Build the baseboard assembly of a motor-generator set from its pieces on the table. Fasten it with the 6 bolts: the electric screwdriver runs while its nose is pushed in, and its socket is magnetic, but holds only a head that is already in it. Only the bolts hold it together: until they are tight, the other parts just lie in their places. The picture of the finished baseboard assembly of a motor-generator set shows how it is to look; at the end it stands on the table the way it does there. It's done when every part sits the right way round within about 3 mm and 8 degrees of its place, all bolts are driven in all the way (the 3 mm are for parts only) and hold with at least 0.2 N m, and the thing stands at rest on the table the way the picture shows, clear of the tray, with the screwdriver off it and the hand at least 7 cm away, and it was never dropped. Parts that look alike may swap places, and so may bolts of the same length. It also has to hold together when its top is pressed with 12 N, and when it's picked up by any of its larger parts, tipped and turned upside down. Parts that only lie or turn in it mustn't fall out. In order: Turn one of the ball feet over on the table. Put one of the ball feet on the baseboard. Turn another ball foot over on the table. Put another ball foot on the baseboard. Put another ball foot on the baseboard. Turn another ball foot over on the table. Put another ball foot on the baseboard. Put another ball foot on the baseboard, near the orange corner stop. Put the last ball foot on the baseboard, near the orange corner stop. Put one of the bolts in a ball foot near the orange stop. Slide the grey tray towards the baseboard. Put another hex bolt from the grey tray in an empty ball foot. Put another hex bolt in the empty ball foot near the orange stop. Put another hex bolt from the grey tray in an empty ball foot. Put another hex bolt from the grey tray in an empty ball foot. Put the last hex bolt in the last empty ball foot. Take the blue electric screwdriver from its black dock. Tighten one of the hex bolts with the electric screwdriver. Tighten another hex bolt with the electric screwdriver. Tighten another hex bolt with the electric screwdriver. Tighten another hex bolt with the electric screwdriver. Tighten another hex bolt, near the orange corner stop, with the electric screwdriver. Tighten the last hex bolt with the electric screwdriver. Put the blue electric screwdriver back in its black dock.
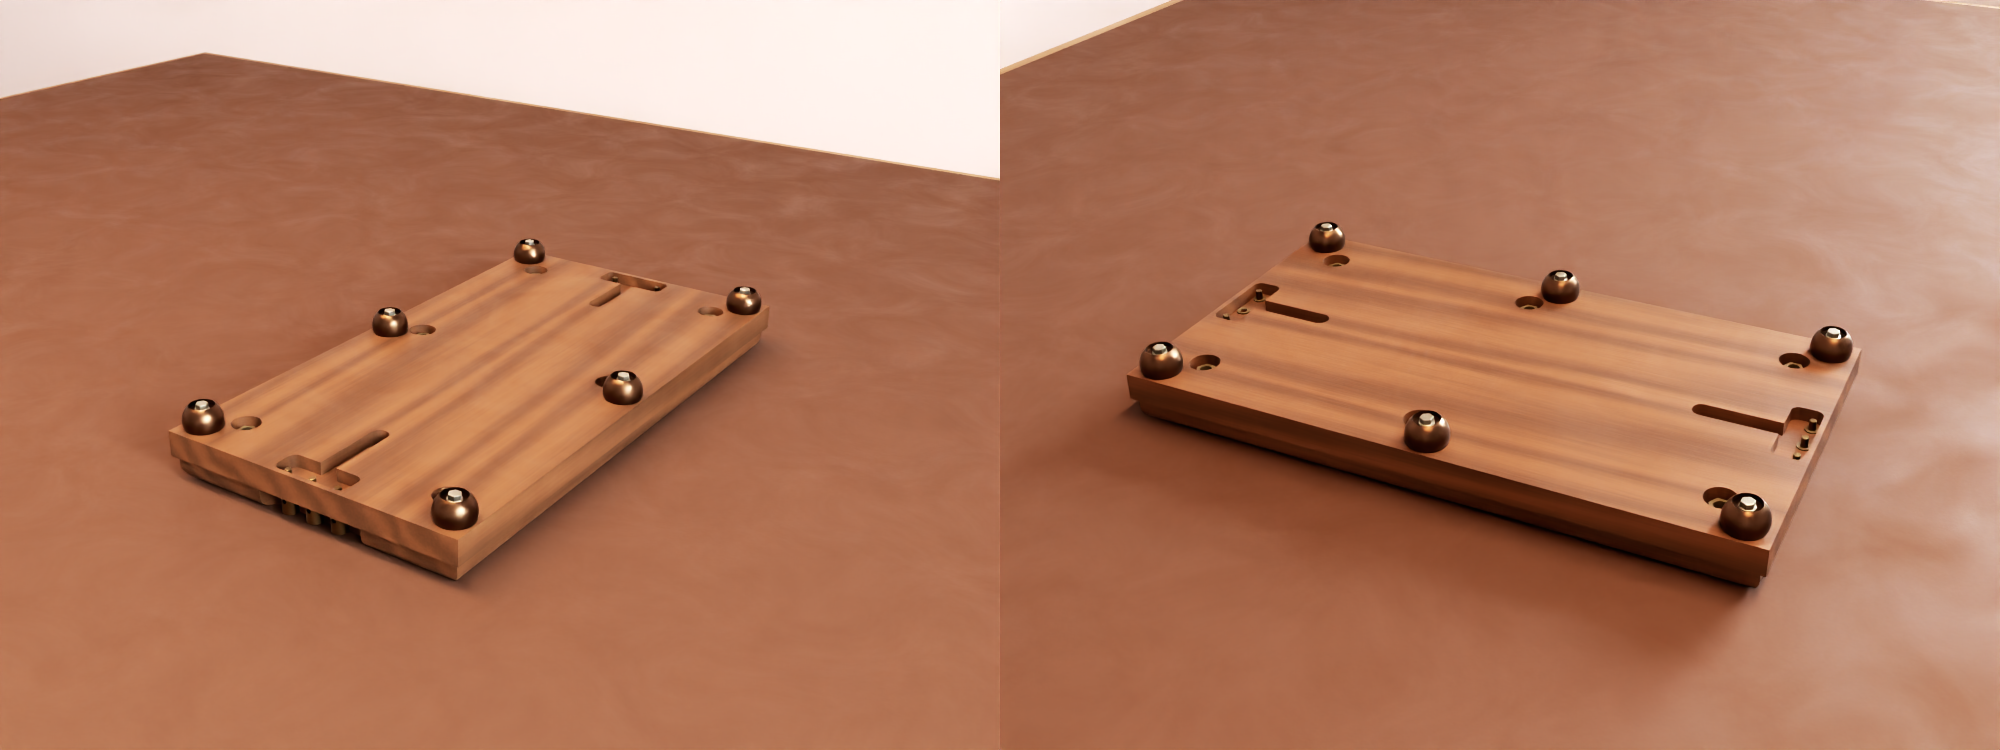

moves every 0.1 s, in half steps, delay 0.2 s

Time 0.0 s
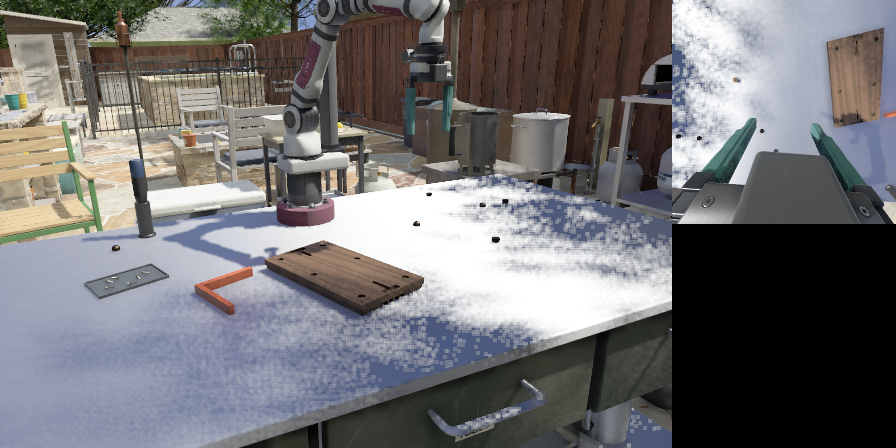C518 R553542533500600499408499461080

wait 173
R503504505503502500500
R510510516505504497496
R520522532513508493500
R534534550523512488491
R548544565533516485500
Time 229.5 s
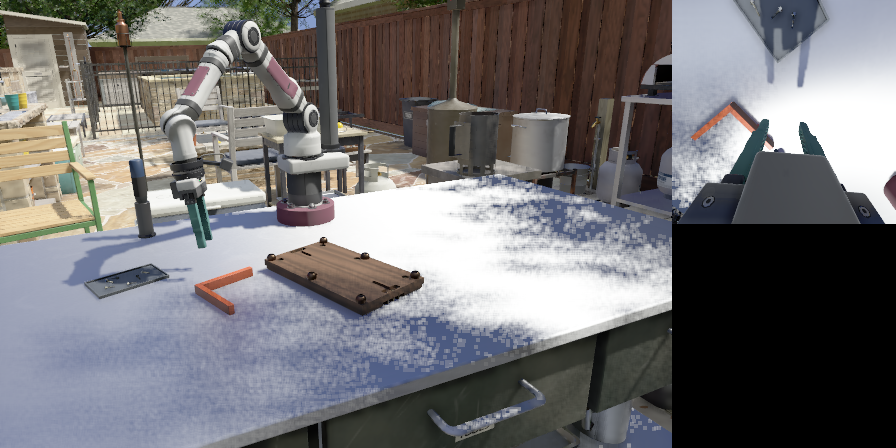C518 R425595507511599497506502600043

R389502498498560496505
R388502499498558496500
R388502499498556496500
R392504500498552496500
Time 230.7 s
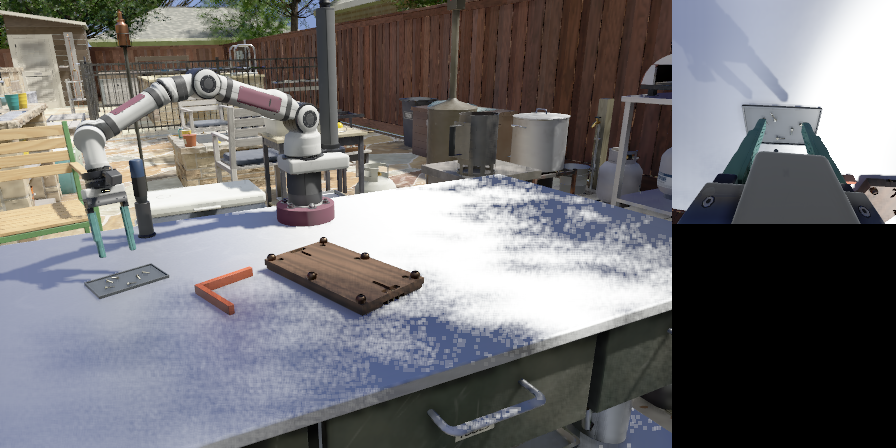C518 R378599508513598485578499563052

R500500500
R500500500500500500503
hold
hold
R500500500500500500496
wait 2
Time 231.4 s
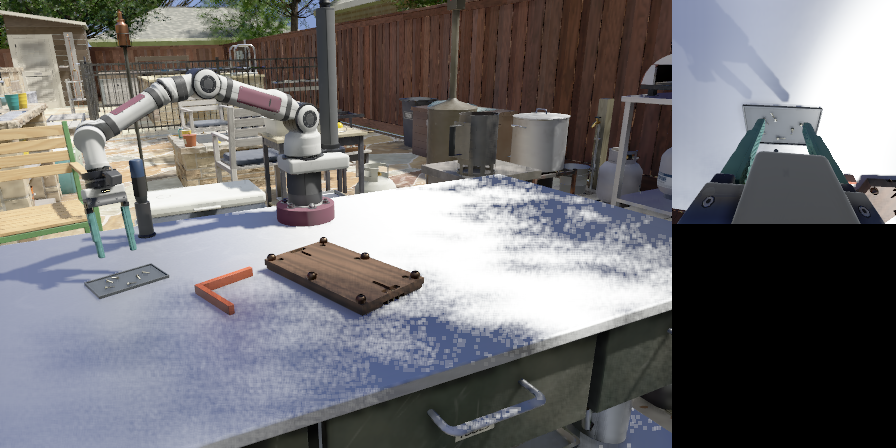C518 R378599508513598485578499563055

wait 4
R500500500500500500503
hold
hold
R500500500500500500496
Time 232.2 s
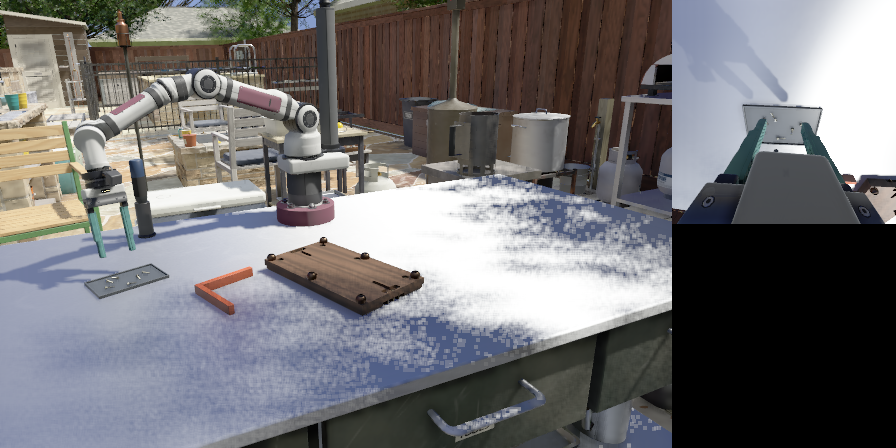C518 R378599508513598485578499563052

hold
hold
hold
hold
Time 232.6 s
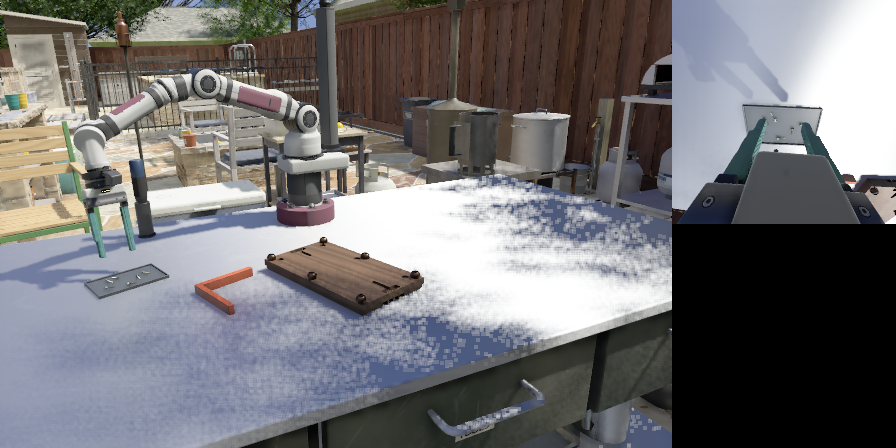C518 R378599508513598485578499563050

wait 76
R500500500500500500503
R503494500497500497500
R506488499491500492496
R514496499478500482496
R523508498466500472500
R527516499460500467496
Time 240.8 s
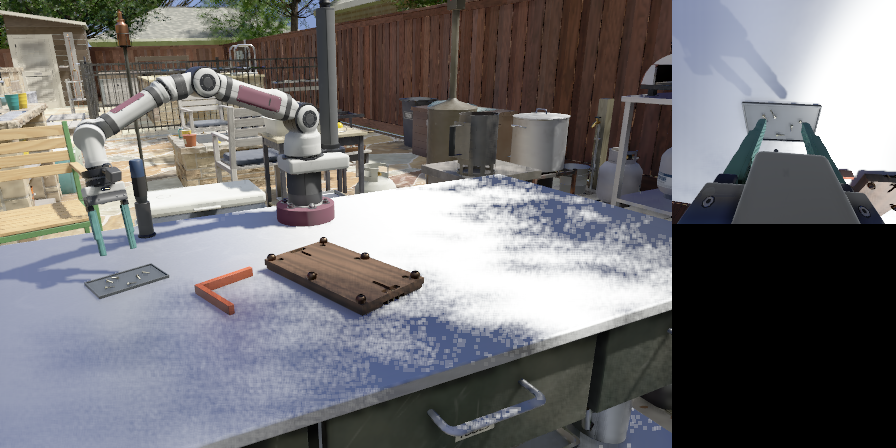C518 R380598507519596478578499563046

R525518497458500466496
R520514498466502472500
R513510497477502481496
R506506499488500490496
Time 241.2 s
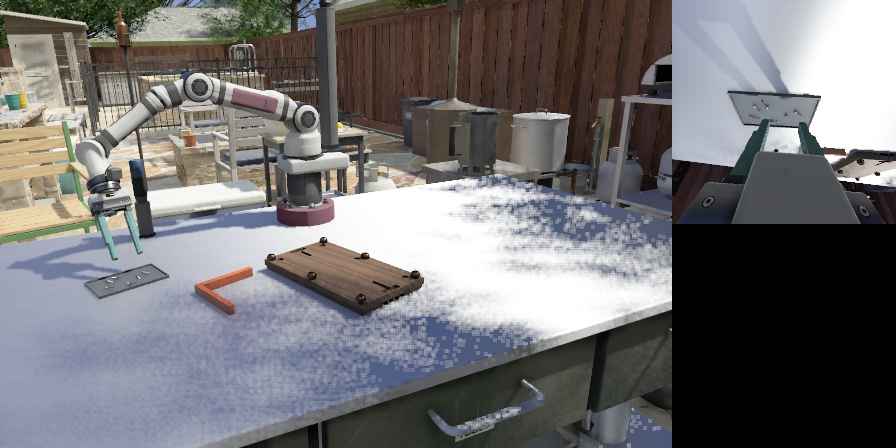C518 R384601507536582456578499563043

R503502500
R500500500500500500496
hold
R500500500500500500500
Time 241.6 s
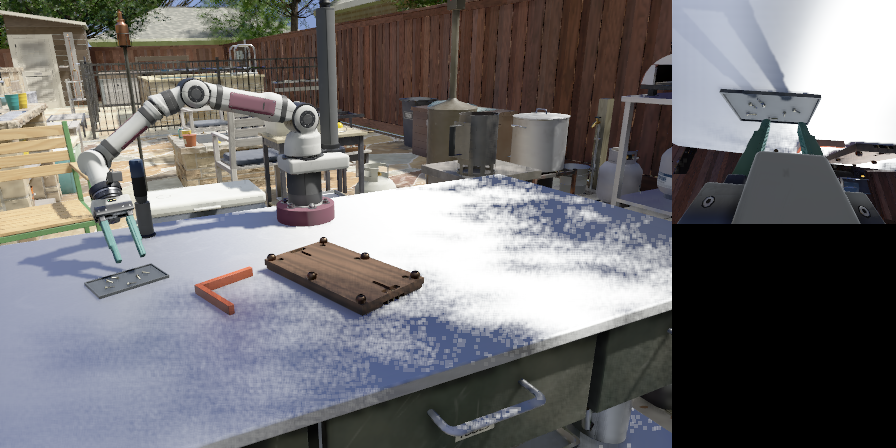C518 R386602506541576450578499563040

R500500500500500500496
hold
R500500500500500500497
hold
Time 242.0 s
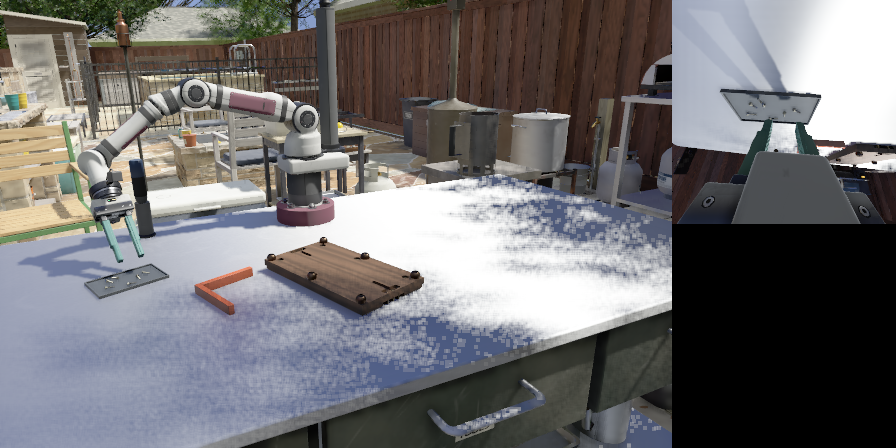C518 R386602506541576450578499563033

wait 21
R500500500500500500483
R507508495
R514518486
R518526478
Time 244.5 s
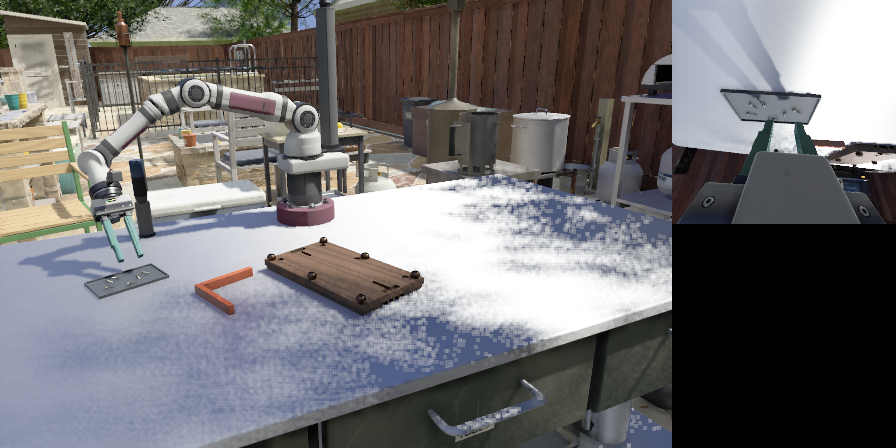C518 R386603506541576450578499563025

R519530477
R514528483
R508520491
R504512495
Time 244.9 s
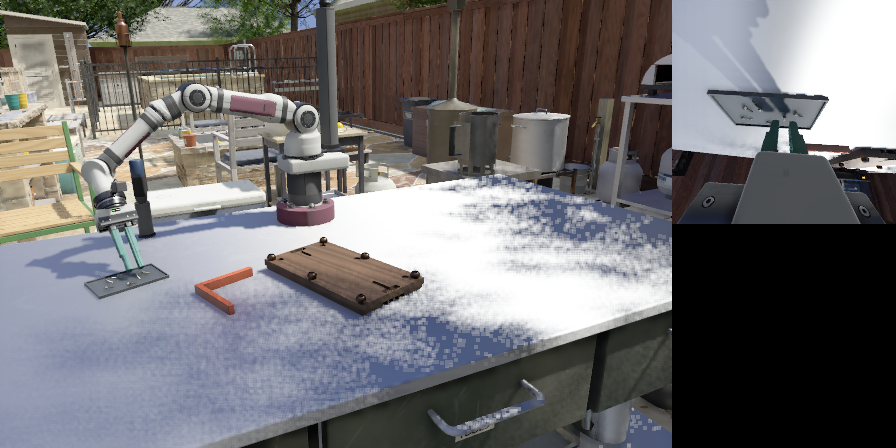C518 R389608502541576450578499563013

R503510497
hold
R500502500500498500500
R500502500500498500487
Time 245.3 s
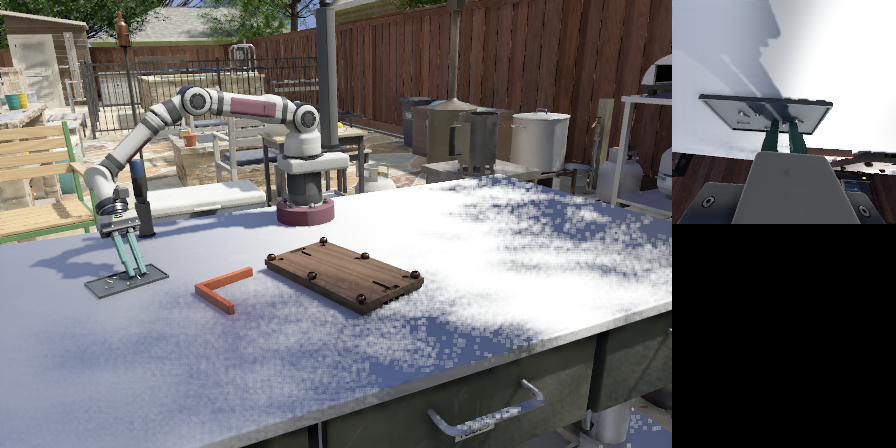C518 R390610501541576450578499563013

hold
hold
hold
hold
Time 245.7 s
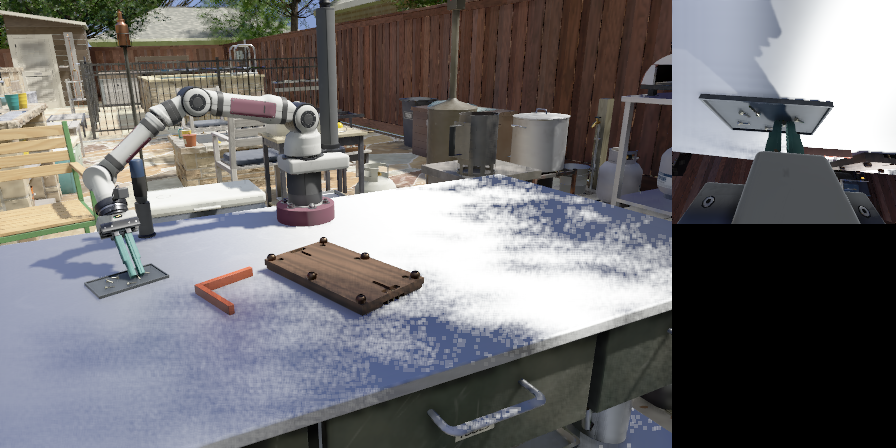C518 R390610501542576450577499563006

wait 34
R500488500
R501470498
R506440499503502500500
R517420501507502501500
R547428502522504505500
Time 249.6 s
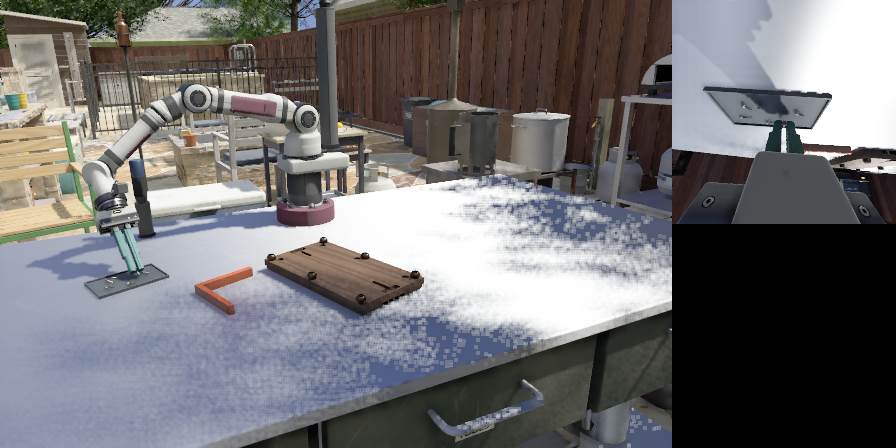C518 R390604501541576450578499563006

R580452506538506507500
R603476509549508509500
R611488512552508512500
R614494512557510515500
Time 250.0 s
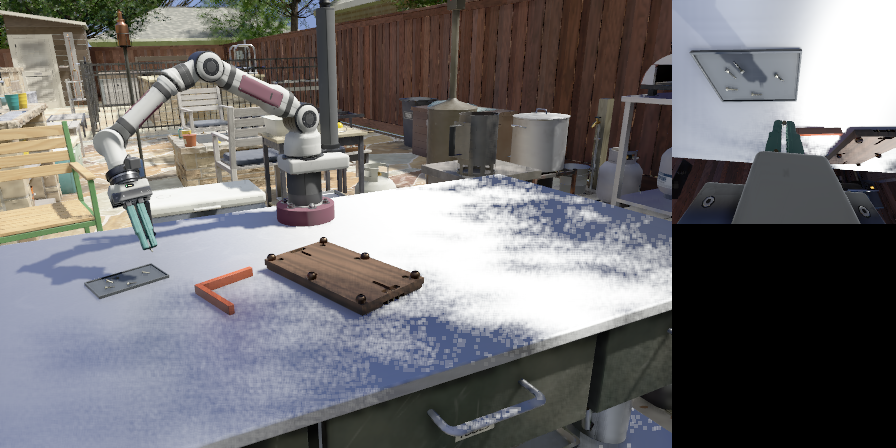C518 R402594502535586463581492559006

R612496514559510519500
R611496512559512522500
R608498513558512524500
R604498512558512527500
